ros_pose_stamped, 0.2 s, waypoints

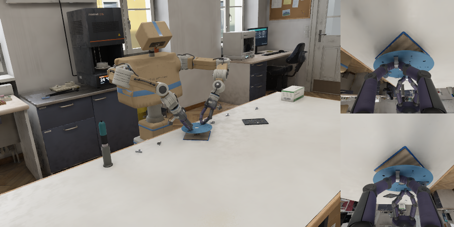R 436 -69 67, 8 54 -84, -99 15 0, 2, tips 0 -8 145, 0 10 146. L 420 56 66, -8 -54 -84, 99 -15 1, 2, tips 0 8 145, 0 -11 146. Base. Camera 1527 -1081 643, -74 60 -31, 64 76 -7
right_pose: {position: {x: 0.4359, y: -0.0690, z: 0.0670}, orientation: {x: -0.626, y: 0.726, z: 0.184, w: 0.215}}
right_gripper: {position: 0.0022}
right_thumb: {thumb_x: 0.0000, thumb_y: -0.0085, thumb_z: 0.1447}
right_index: {index_x: 0.0000, index_y: 0.0104, index_z: 0.1459}
left_pose: {position: {x: 0.4203, y: 0.0564, z: 0.0663}, orientation: {x: 0.728, y: 0.623, z: -0.216, w: 0.189}}
left_gripper: {position: 0.0023}
left_thumb: {thumb_x: 0.0000, thumb_y: 0.0083, thumb_z: 0.1455}
left_index: {index_x: 0.0000, index_y: -0.0106, index_z: 0.1459}
base: {forward: 0.0000, left: 0.0000, turn_left: 0.000}

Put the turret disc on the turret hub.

right_pose: {position: {x: 0.4361, y: -0.0691, z: 0.0646}, orientation: {x: -0.626, y: 0.727, z: 0.183, w: 0.216}}
right_gripper: {position: 0.0000}
right_thumb: {thumb_x: 0.0000, thumb_y: 0.0160, thumb_z: 0.1293}
right_index: {index_x: 0.0000, index_y: -0.0294, index_z: 0.1183}
left_pose: {position: {x: 0.4197, y: 0.0561, z: 0.0629}, orientation: {x: 0.728, y: 0.623, z: -0.215, w: 0.188}}
left_gripper: {position: 0.0000}
left_thumb: {thumb_x: 0.0000, thumb_y: -0.0178, thumb_z: 0.1295}
left_index: {index_x: 0.0000, index_y: 0.0293, index_z: 0.1169}
